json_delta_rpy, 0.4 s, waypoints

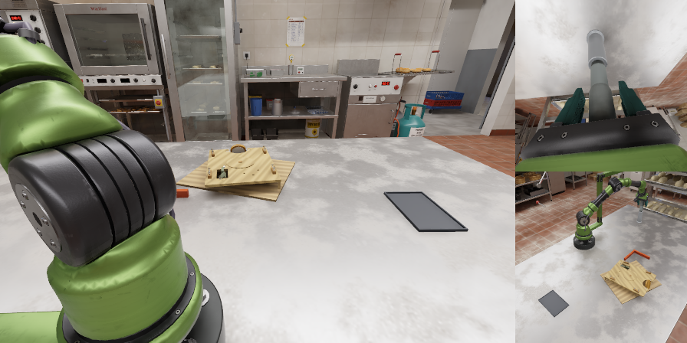R 139 606 169, -5 46 -89, -99 -12 0, 62. Camera -174 -122 314, 90 -2 -43, -3 -100 -1

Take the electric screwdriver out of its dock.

{"arm": {"position": {"x": 0.1, "y": 3.8, "z": 0.3}, "rotation": {"roll": 0.1, "pitch": 0.1, "yaw": -0.3}, "grip": 0.24}}
